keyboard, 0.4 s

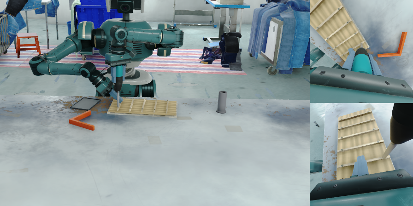R -146 665 1803, 73 68 -5, -7 0 -100, 0. L -149 541 1740, -1 100 0, -76 0 -65, 38. Base. Camera 705, 1 35 94, 100 -3 0

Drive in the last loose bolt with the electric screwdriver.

L> f1 x10
